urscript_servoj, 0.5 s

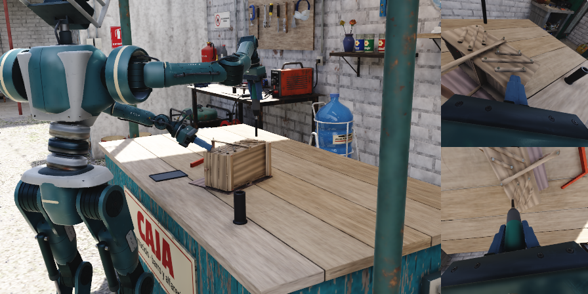R joints 86 56 -69 66 -106 99 -137, 559 -470 352, 13 -10 -99, 58 82 0, 32. L joints 66 -12 -102 62 -94 12 -17, 421 -312 169, 12 -87 -47, -99 -13 -1, 0. Torso joints 468. Base. Camera -1197 -972 599, 91 34 -24, 34 -94 -3
servoj([1.5079, 0.9689, -1.1996, 1.1508, -1.8583, 1.7216, -2.3985]) # right
rq_move(181) # right
servoj([1.1465, -0.2057, -1.7732, 1.0758, -1.6339, 0.2129, -0.2921]) # left
rq_move(255) # left
set_torso([0.468])
set_base([0.000, 0.000, 0.0000])

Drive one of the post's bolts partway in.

servoj([1.4526, 1.1516, -1.1689, 1.4727, -1.7868, 1.7522, -2.2562]) # right
rq_move(255) # right
servoj([1.1448, -0.2069, -1.7734, 1.0728, -1.6317, 0.2142, -0.2957]) # left
